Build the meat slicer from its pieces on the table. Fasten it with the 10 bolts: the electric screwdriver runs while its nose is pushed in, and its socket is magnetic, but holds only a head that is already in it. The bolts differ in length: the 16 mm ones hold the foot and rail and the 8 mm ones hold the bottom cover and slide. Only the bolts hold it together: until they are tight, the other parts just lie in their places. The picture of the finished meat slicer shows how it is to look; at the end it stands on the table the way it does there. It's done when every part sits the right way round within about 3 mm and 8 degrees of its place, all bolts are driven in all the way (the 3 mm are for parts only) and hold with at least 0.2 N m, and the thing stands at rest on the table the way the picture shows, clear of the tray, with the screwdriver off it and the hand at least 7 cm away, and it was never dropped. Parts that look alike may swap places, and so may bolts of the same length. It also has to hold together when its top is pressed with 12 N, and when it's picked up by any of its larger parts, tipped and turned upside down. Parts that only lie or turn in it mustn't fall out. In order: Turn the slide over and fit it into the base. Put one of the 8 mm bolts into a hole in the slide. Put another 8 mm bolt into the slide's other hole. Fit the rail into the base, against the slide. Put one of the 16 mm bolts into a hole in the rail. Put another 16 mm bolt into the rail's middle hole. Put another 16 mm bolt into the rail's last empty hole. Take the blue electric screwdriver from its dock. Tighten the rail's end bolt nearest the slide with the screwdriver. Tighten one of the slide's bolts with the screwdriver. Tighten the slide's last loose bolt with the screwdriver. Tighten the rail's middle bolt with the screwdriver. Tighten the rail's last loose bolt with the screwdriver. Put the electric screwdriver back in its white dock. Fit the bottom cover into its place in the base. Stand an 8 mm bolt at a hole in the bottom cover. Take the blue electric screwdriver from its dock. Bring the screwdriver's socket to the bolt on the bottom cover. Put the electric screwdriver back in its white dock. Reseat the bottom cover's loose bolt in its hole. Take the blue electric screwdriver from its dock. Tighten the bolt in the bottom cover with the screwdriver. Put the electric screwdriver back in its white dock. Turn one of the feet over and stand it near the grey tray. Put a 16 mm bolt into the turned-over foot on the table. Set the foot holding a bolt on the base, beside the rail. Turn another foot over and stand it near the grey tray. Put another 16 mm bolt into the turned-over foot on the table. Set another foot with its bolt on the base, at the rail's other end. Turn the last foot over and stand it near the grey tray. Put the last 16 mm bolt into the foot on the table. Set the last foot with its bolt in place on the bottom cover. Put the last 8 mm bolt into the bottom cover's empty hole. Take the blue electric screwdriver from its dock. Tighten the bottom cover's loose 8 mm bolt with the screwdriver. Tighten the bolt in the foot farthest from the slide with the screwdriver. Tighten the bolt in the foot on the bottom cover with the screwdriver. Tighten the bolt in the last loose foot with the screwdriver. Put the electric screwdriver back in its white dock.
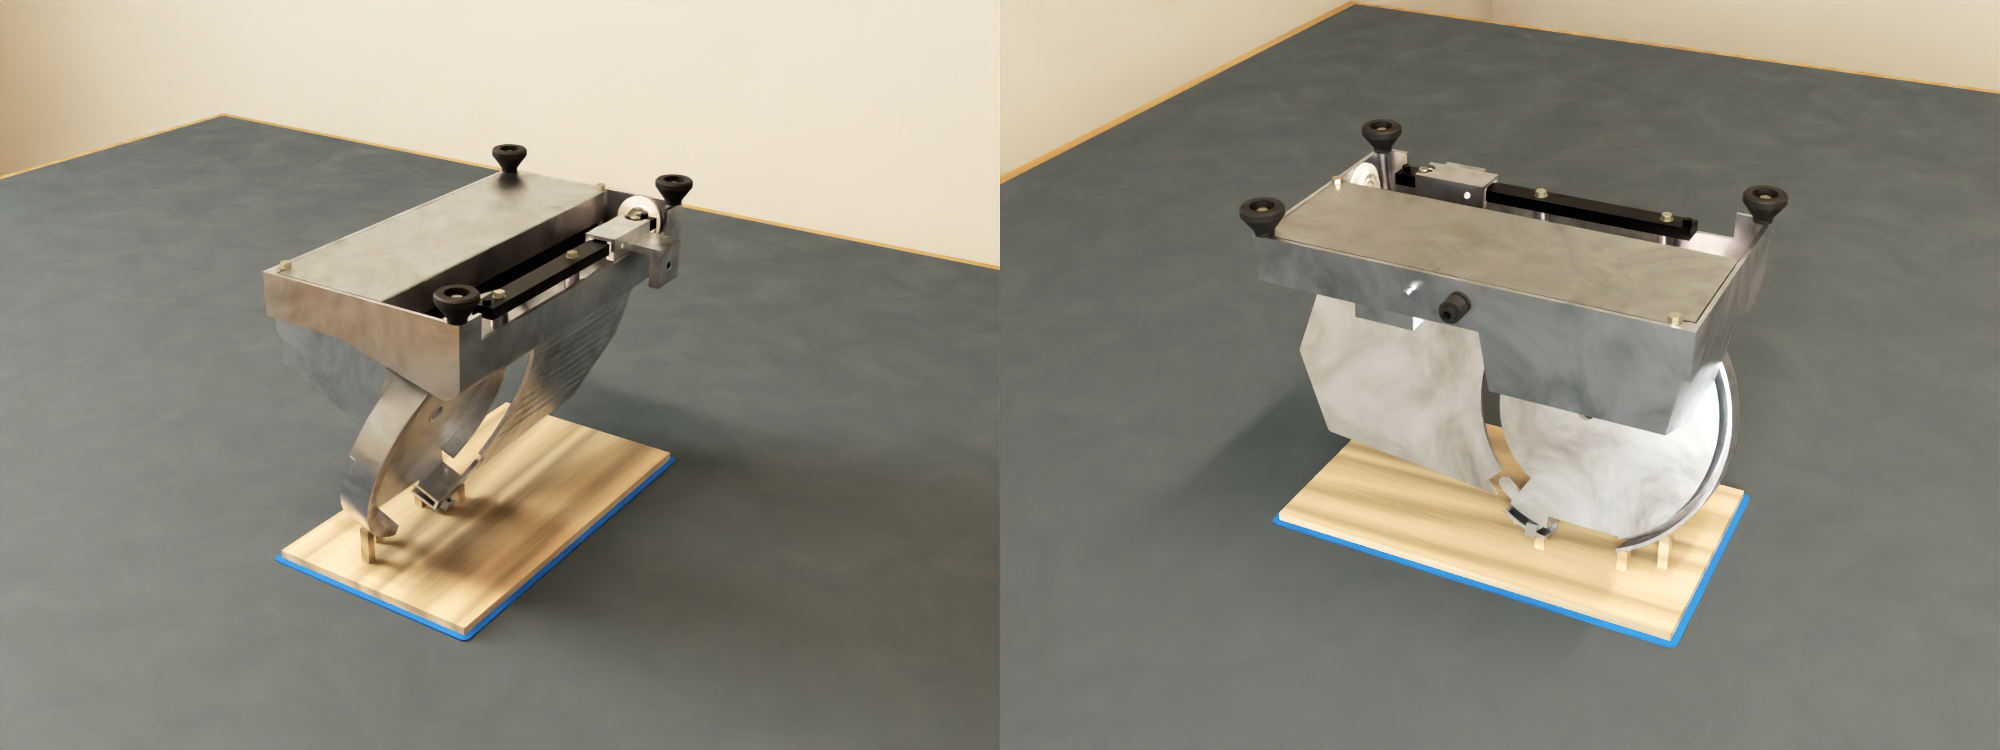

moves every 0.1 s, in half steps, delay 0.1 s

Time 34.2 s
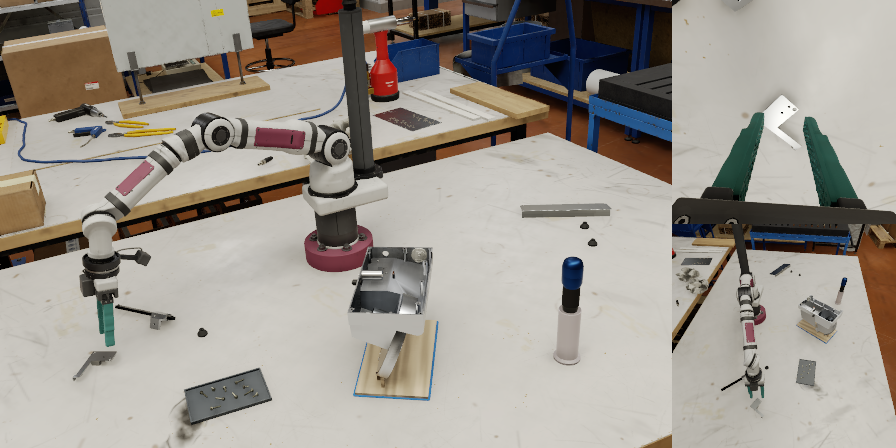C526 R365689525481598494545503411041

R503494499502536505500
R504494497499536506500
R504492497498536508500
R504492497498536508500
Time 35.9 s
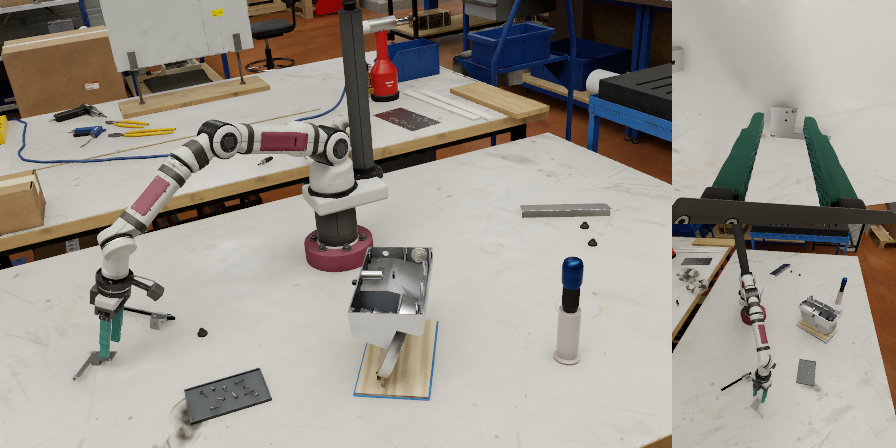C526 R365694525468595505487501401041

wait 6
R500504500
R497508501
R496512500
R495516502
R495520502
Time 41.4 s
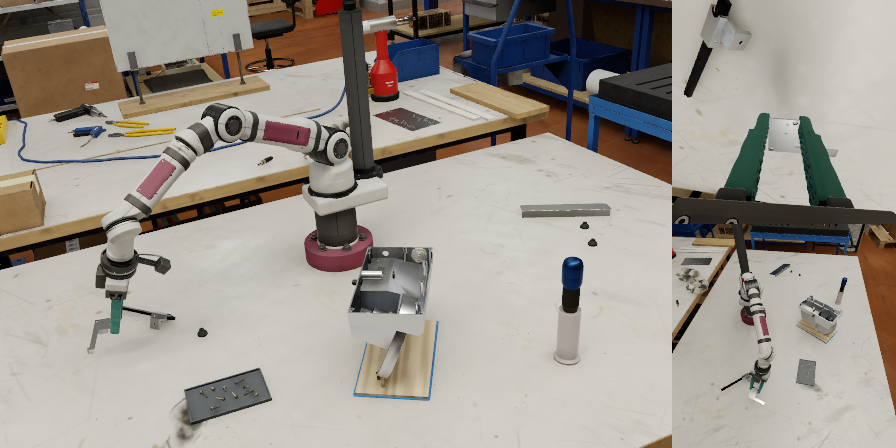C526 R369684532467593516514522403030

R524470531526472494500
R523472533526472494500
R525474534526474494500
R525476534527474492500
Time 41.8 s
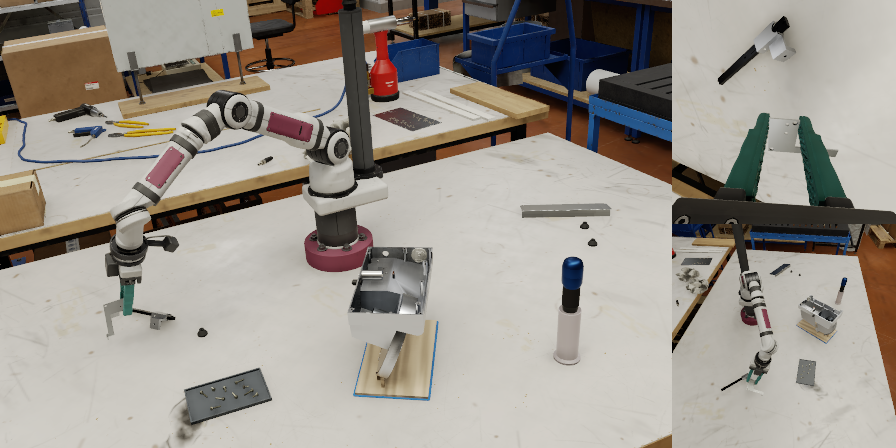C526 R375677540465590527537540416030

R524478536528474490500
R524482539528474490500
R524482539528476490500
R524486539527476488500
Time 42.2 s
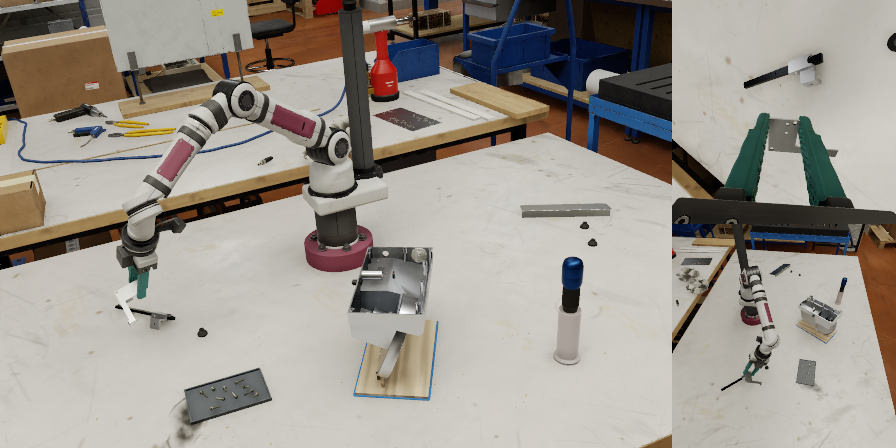C526 R379673546465586536553551432030

R524488539527476488500
R525490541527478488500
R525492541528478486500
R525494541528478486500
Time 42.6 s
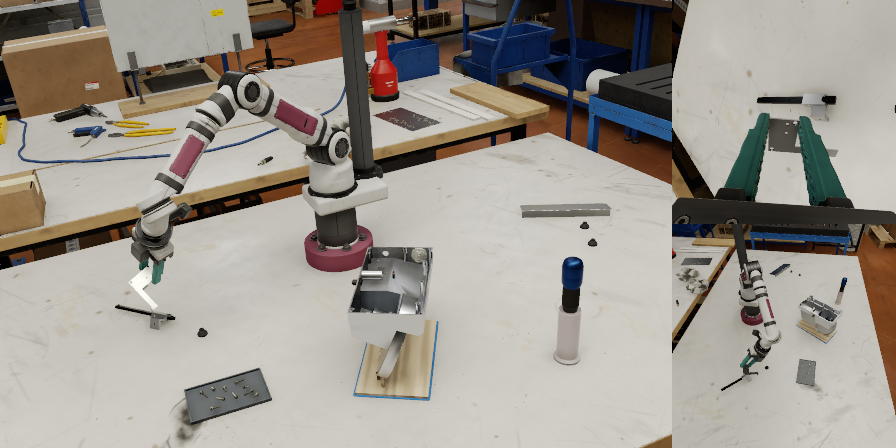C526 R385671556464580548569557456030

R526496540528480486500
R524498539529480484500
R524500539530480482500
R523502540529482484500
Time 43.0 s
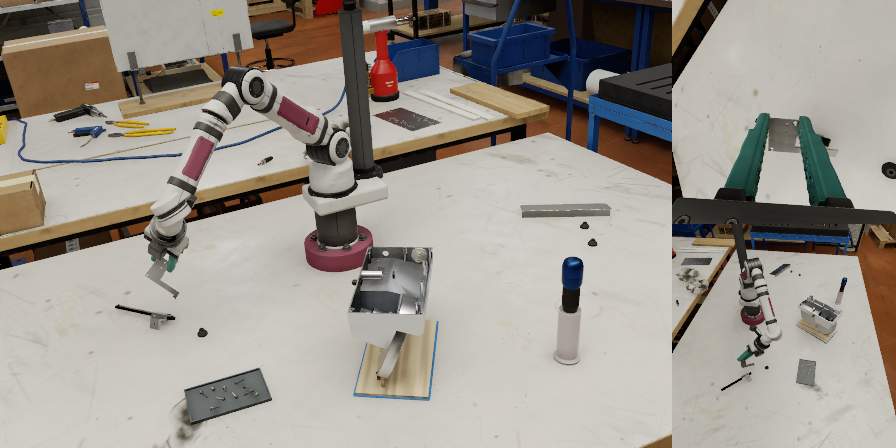C526 R391670564464573558581556481030

R524506539529484484500
R523508538529484481500
R521508537529484481500
R521508537529484481500
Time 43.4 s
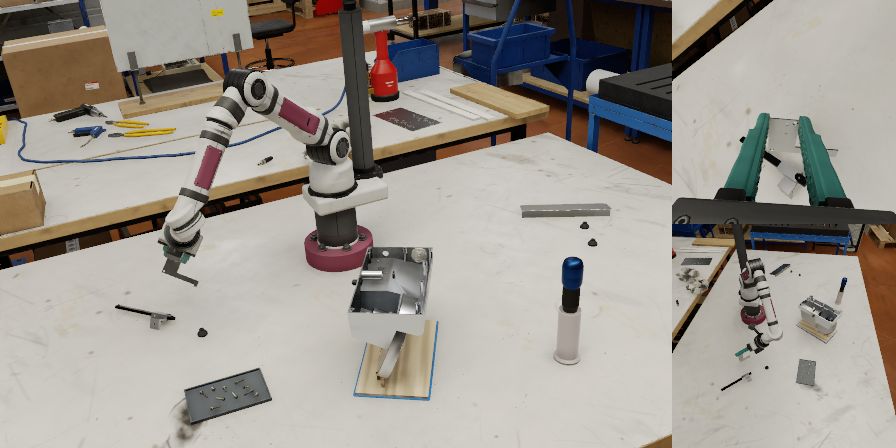C526 R396672573464564568589546503030

R522510535529484481500
R520514534528486479500
R518514533528486479500
R517516532529486481500
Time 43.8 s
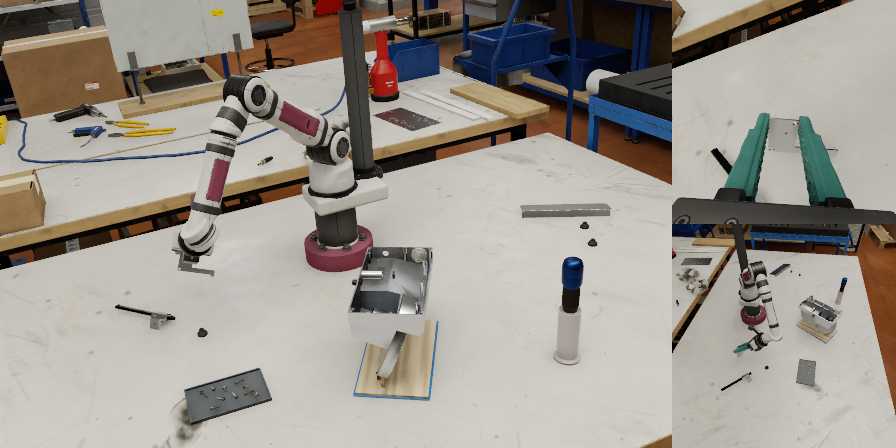C526 R400674580464555576592533520030

R516516529529486481500
R514518528528486479500
R514520528528488479500
R511524526527490481500
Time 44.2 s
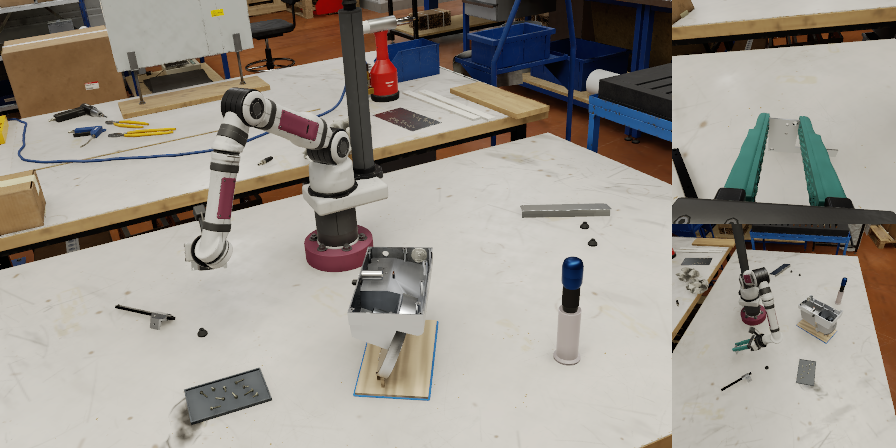C526 R404678588462542583592510537030

R507530524520490484500
R503536524516492488500
R496538523509496491500
R495538522505498496500
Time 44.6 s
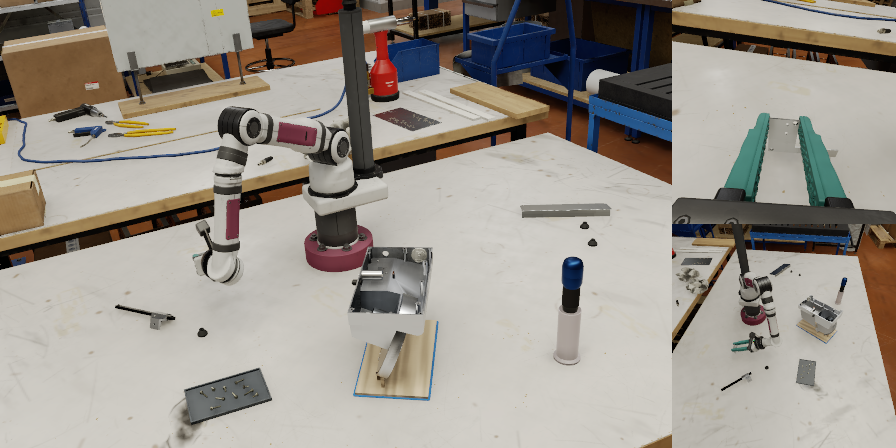C526 R405684593461533586590495543030

R495534518501498498500
R496526511
R497518505
R499510502
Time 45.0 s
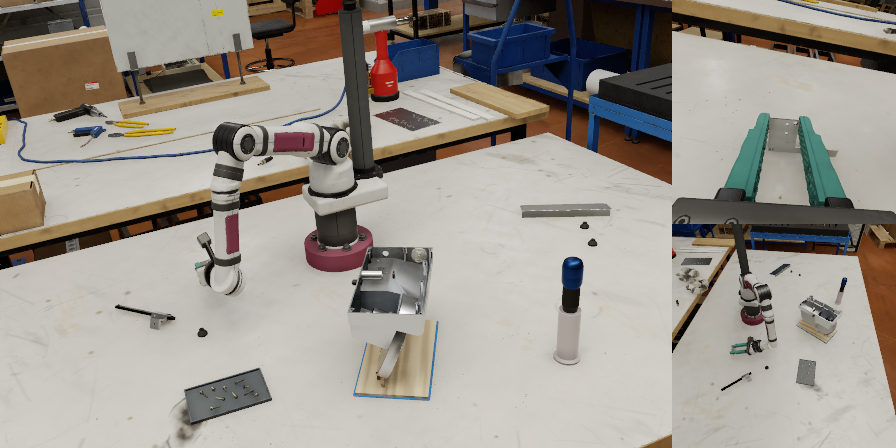C526 R404692597461532586590492544030

R499506502
hold
hold
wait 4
R500502500500500500515
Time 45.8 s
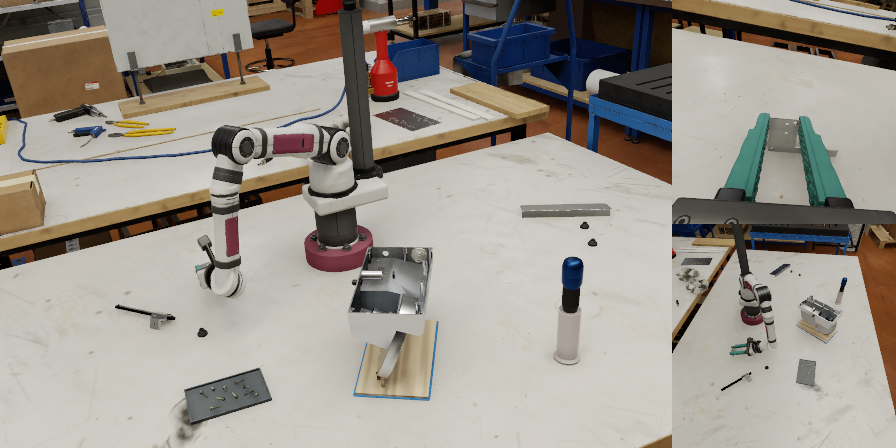C526 R404693597461532586590492544030

R500502500500500500511
hold
hold
hold
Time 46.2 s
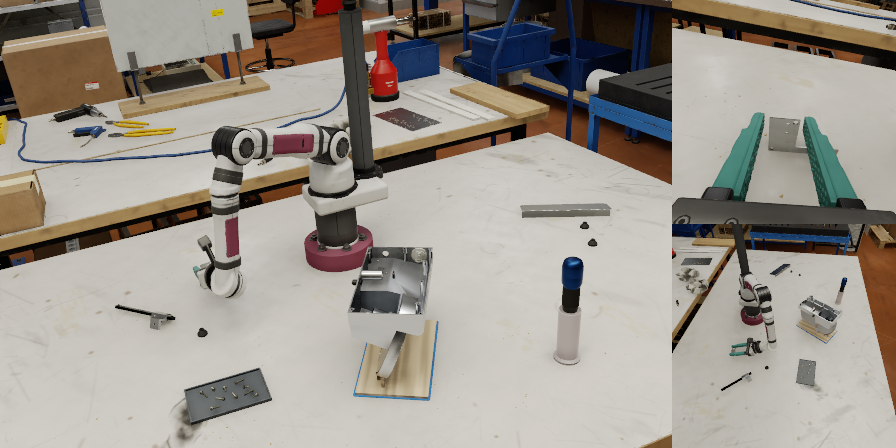C526 R404693597461532586590492544041

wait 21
R501498498
R502498496
R503496490
R506494485
R509488484
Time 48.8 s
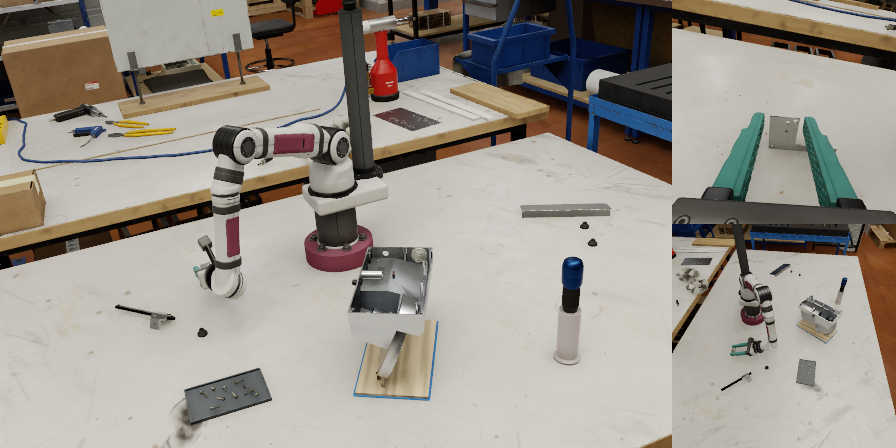C526 R404692595461532586590492544041

R509478484499502502500
R509470491496508503500
R511466504494514503500
R514468517493522505500
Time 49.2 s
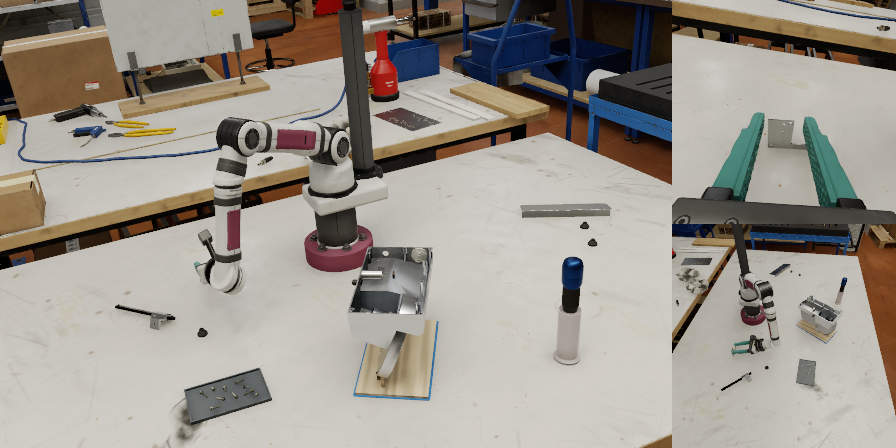C526 R406687593463534587591495541041

R515472527491528509500
R516478529490532510500
R518482530490534510500
R519484529490536510477
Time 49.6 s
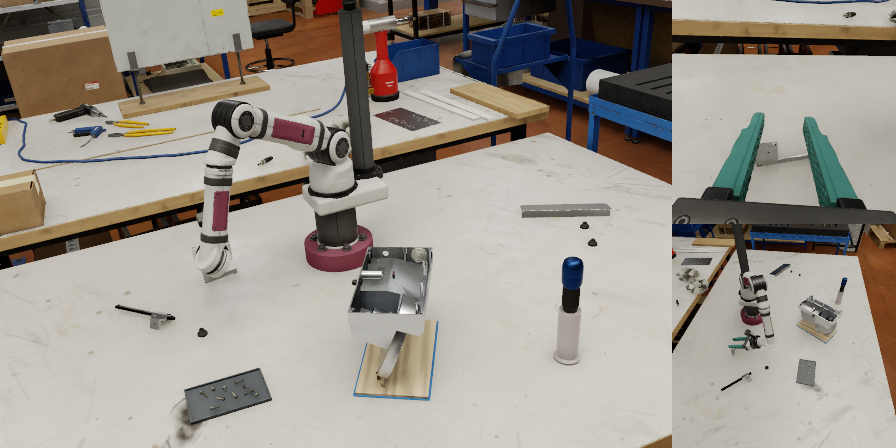C526 R410681600483540590598504517041

R518486526490536510500
R518490521490534510500
R519490520490534510500
R518492517491536509500
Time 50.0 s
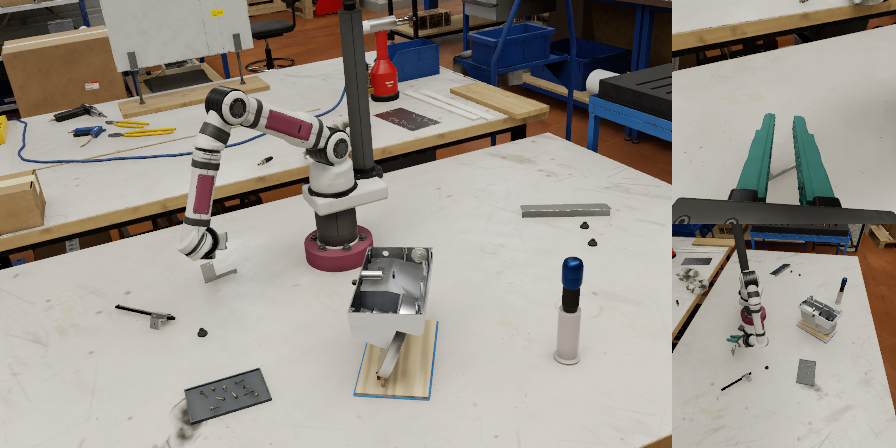C526 R414679605503547588599512491018

R519494515491536509500
R518496512492534510500
R518498512492536510500
R518498510493536508500
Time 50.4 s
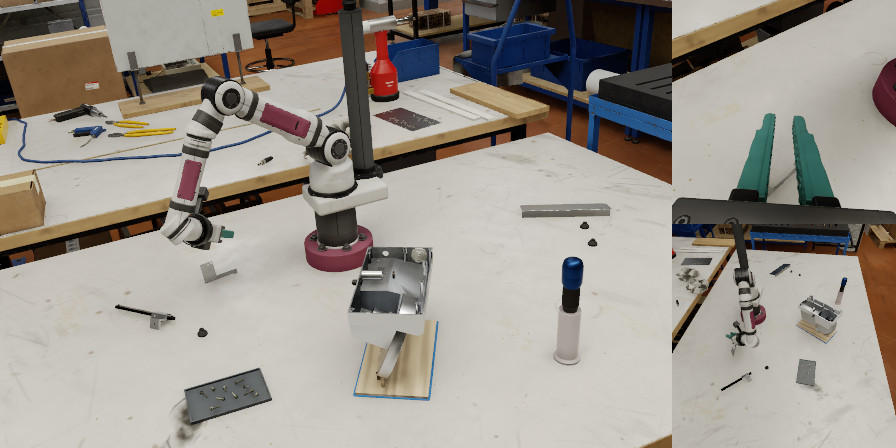C526 R418678607520553583593517467018

R517498507493536508500
R516500504492536507500
R514502503492536507500
R512502502493536508500
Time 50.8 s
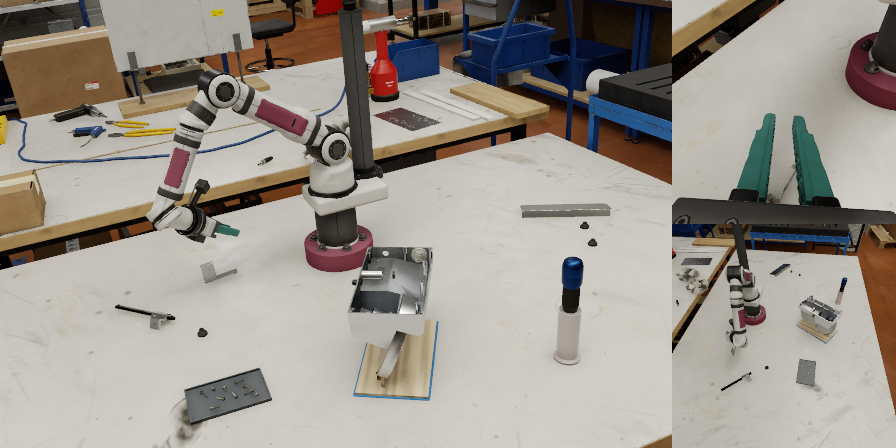C526 R421678609538559571579519442018

R512500500494536506500
R511500497495538504500
R511502497495538504500
R509504496495536504500
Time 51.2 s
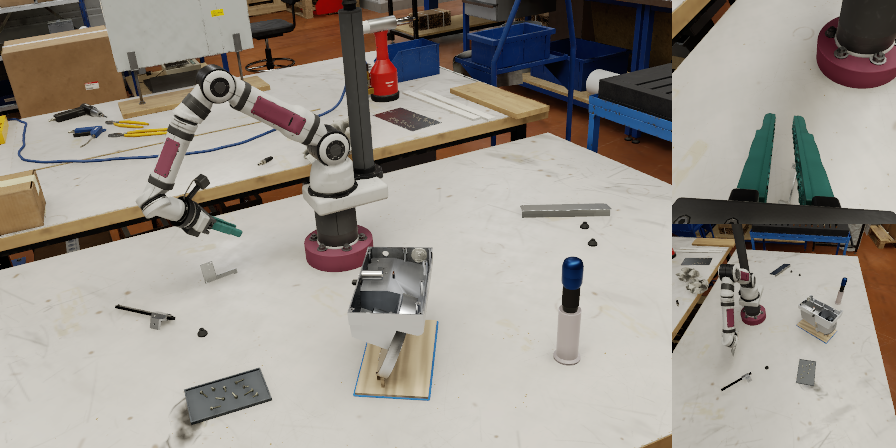C526 R424678609555564554556519420018

R506504494495536504500
R504502493495538504500
R504502493495538504500
R502504492496536503500
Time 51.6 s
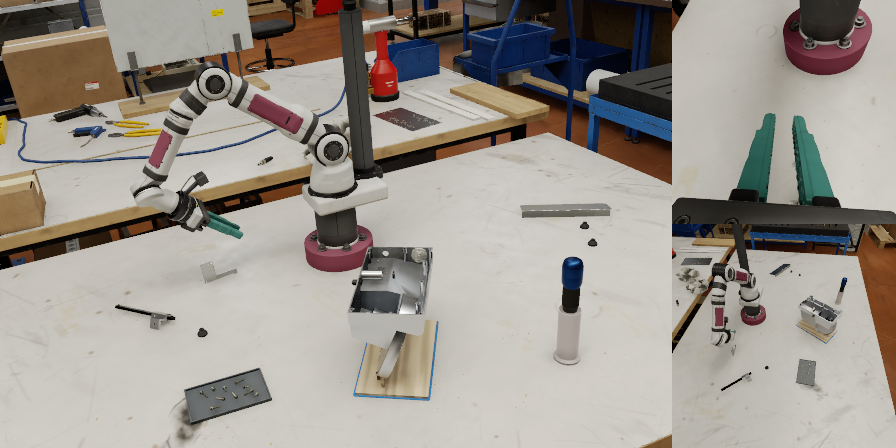C526 R425678608564567537534518408018

R498504492495536502500
R496502491495538502500
R496502491495538502500
R493502492497536501500
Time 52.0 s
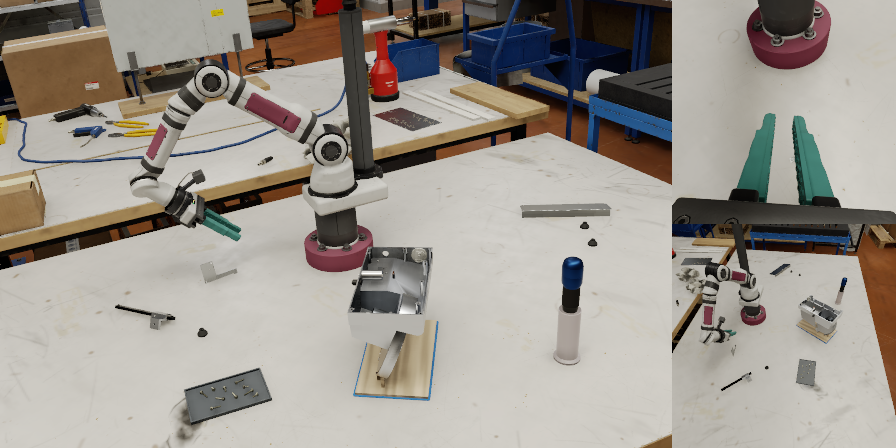C526 R425679606571569515507515401018

R489502491497536501500
R488502493496538500500
R486502492496538500500
R483500493496538500500
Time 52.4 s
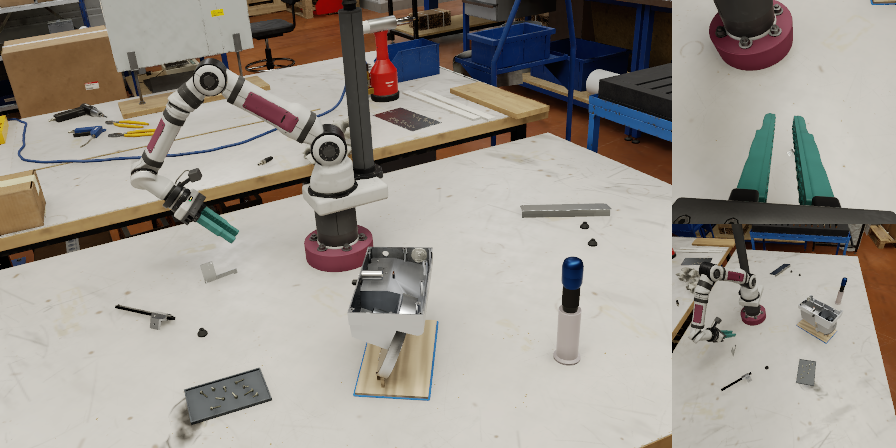C526 R423680604571569491476512404018

R482500495494538499500
R480500496494536499500
R477500496496536498500
R475498500495538497500
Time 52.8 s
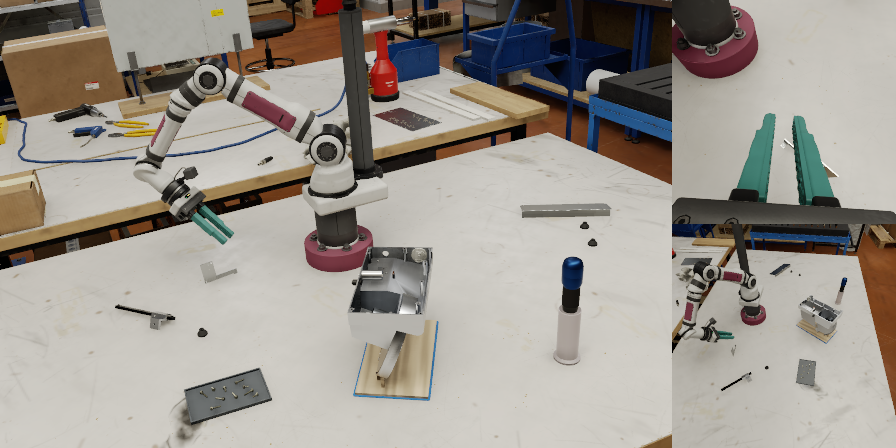C526 R419680603567568471453509412018

R474498502495538497500
R471498502495536497500
R470496504494536499500
R468494508494538499500
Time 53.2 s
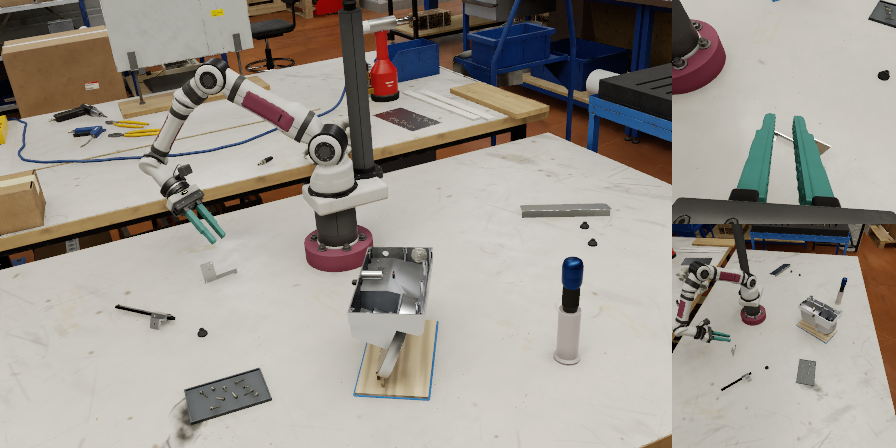C526 R412679603556564448428507431018

R468494512495538497500
R469500510495534497500
R474510506494528499500
R483520502496520500500
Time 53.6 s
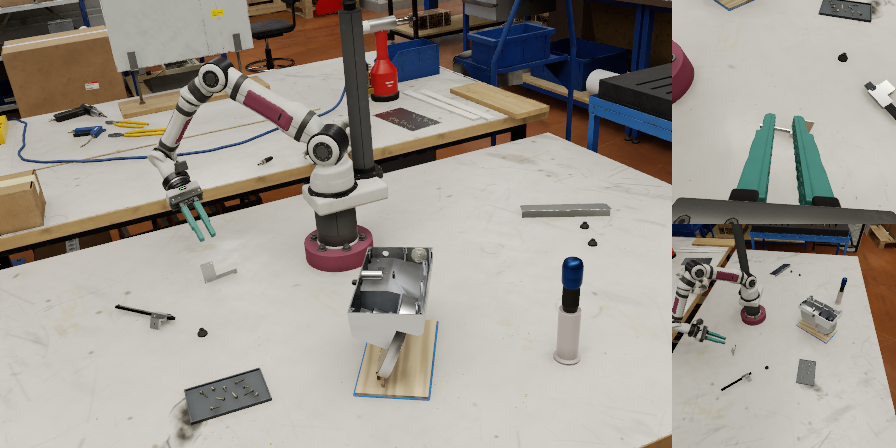C526 R407679605544561434414506449018

R493528496498514499500
R499528493
R501522494500502500500
R500514496
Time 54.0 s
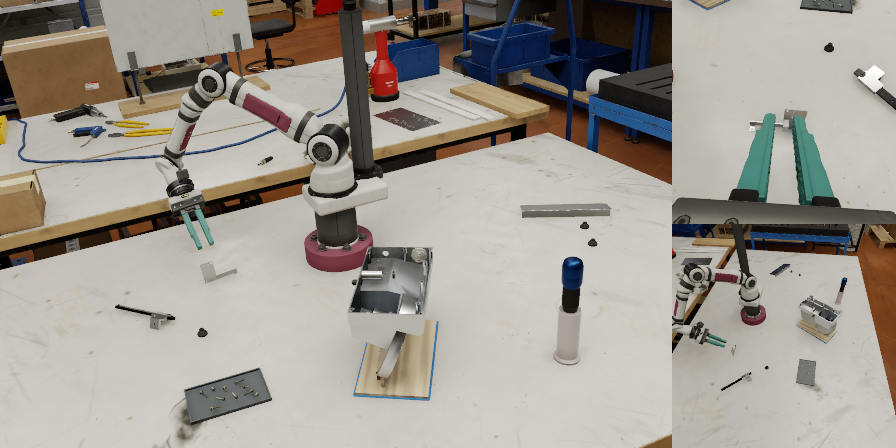C526 R405684604539560430410506456018

R499506497
hold
hold
hold
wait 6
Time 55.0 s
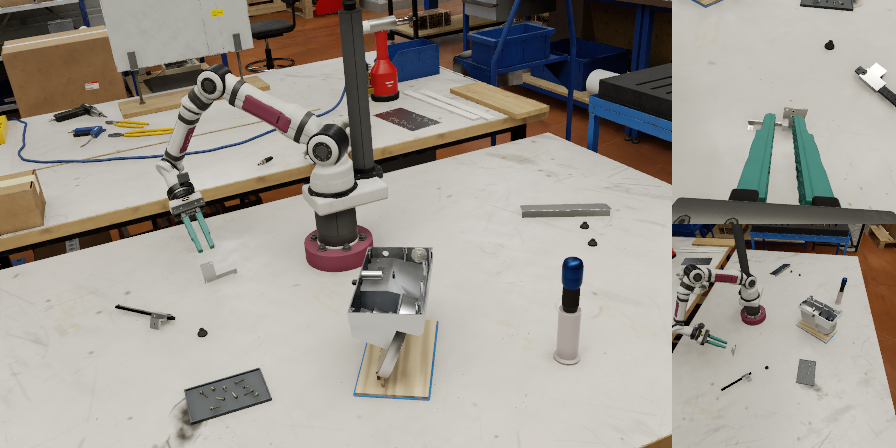C526 R405686603539560430410506456018

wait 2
R500504500
R501508498
R502518496
R501528494
R502534492
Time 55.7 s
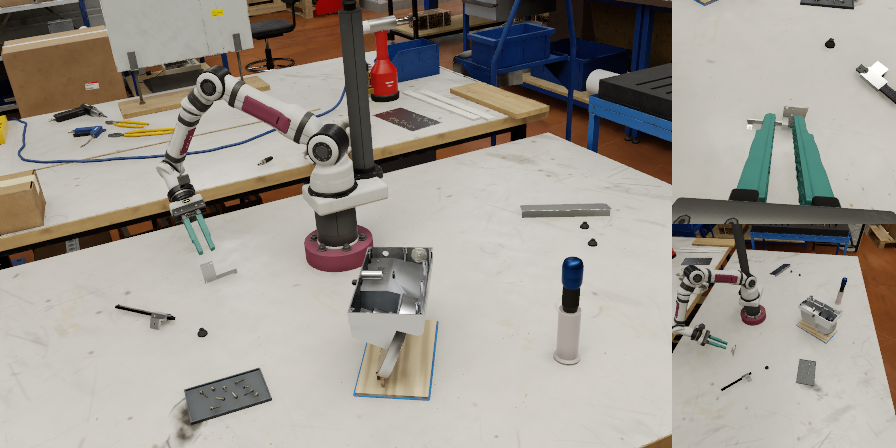C526 R406688603539560430410506456018

R504538489
R505536487
R507532488
R506524489
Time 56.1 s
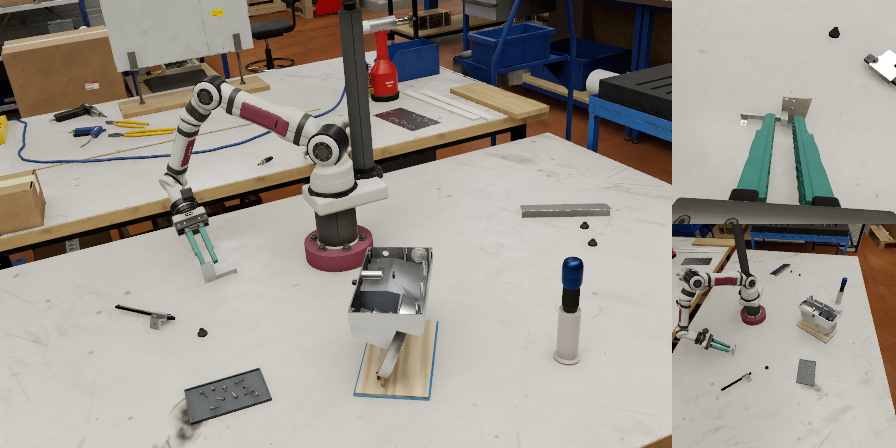C526 R406696600539560430411506456018

R506518489
R503510490
R503504495
R501502498
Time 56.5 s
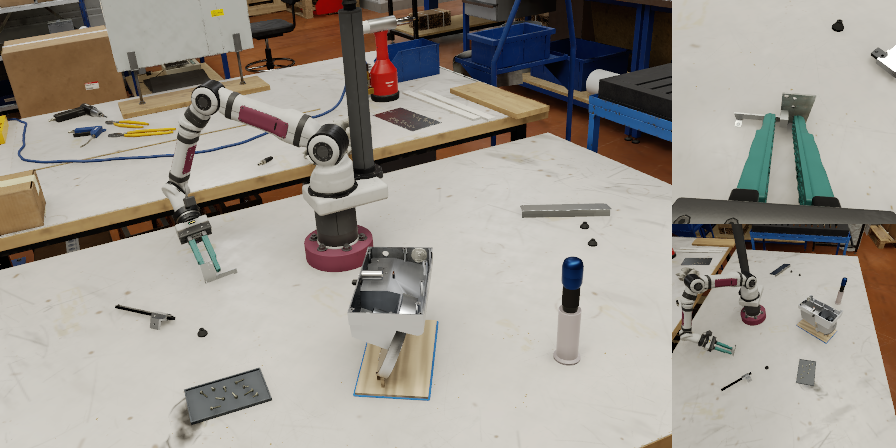C526 R408700598539560430411506456018

hold
hold
R500500500500500500482
hold
hold
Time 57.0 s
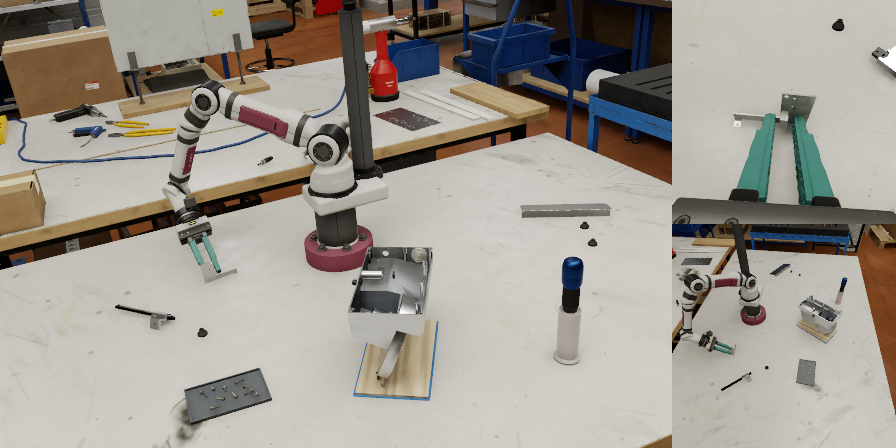C526 R408700598539560430411506456008

hold
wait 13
R500496500
R500492500
R501484498
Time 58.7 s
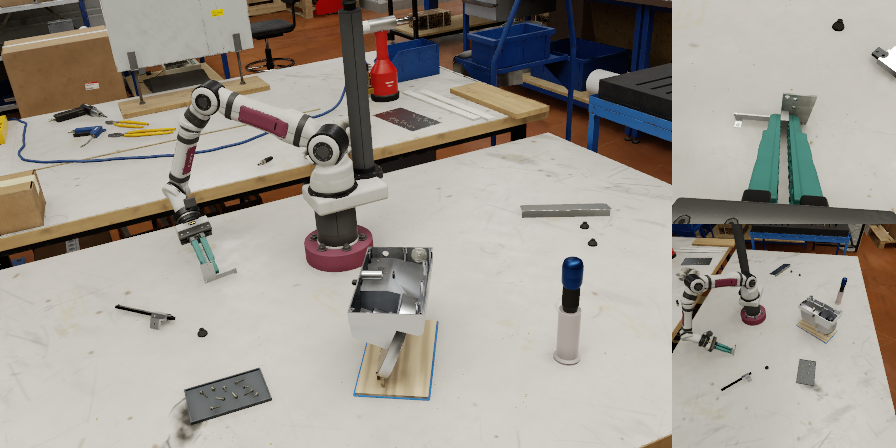C526 R408700598539560430410506456007

R501474494501500498500
R502462483506498494500
R503454470509494489500
R507452454513490484500
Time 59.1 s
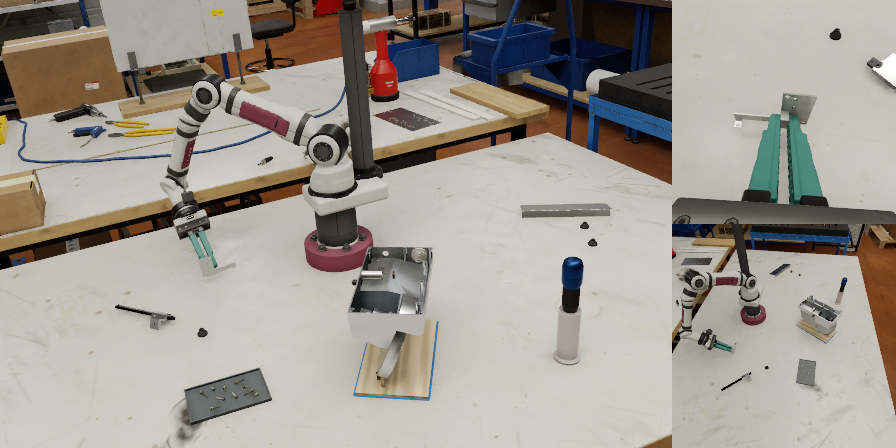C526 R408694596540561431411509456007

R509452439520488481500
R515454428524488481500
R518458423526490482500
R523458421528490483500
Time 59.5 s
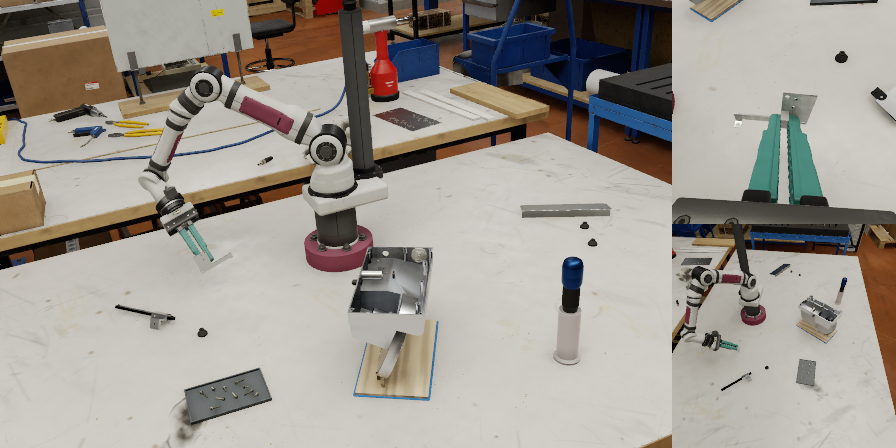C526 R411683582554566447418529451007

R526458420529492484500
R532458422532492488500
R537458420533492491500
R541460422531494494500
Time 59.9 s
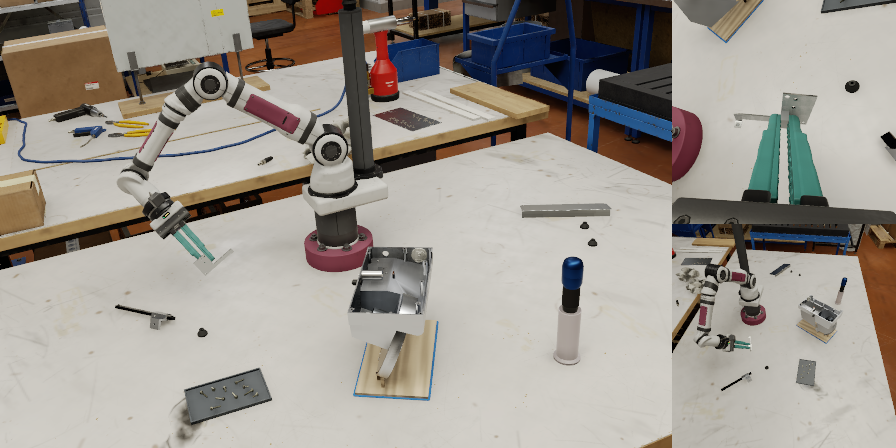C526 R417673565564571468425548455007

R543462426531496497500
R549464429532496500500
R552464431531498501500
R557466431530498503500
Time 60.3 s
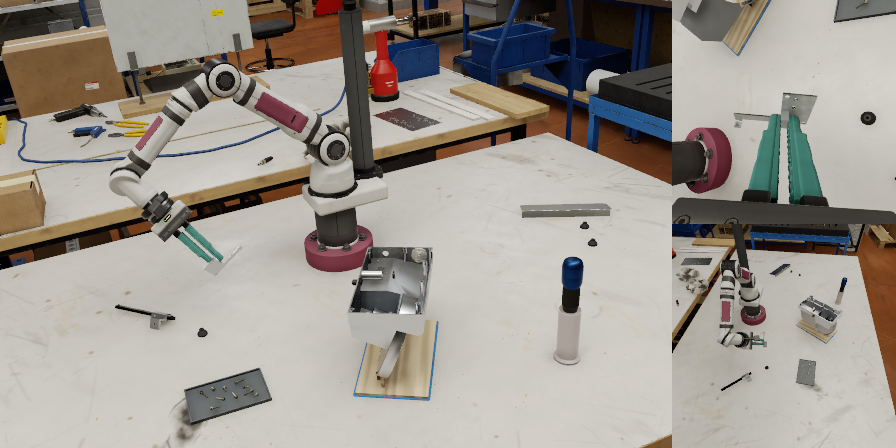C526 R427665550565576490426558466007

R559468434529498505500
R565470440528500507500
R570472443529502509500
R575472450528502511500
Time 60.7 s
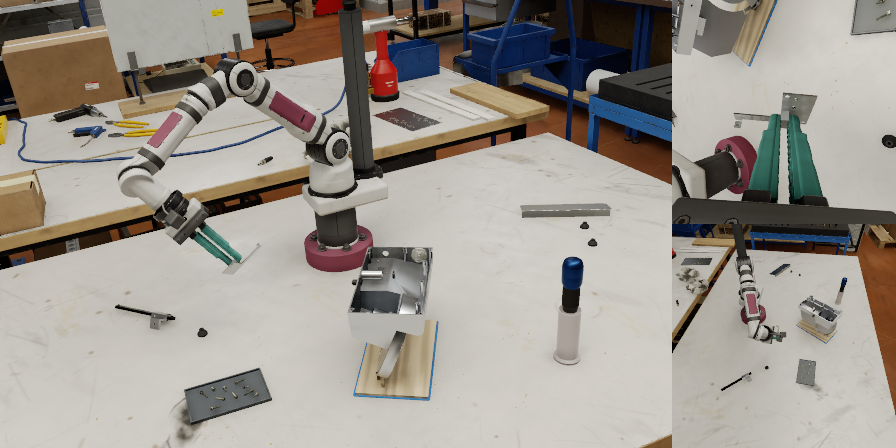C526 R441658537560579508423560479007

R580474455527504513500
R583476461526504515500
R586480465526504515500
R588482473525504516500
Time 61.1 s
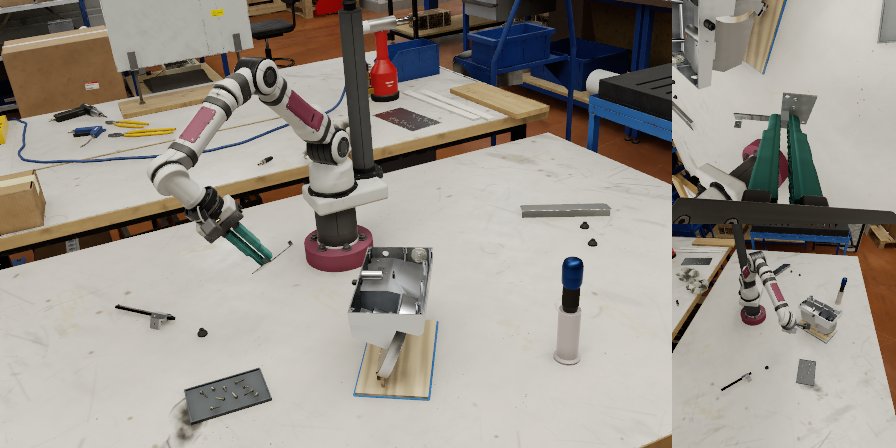C526 R456653528552582523417555491007

R591482480524506518500
R592484487523506520500
R594486495523506520500
R594488504524506522500
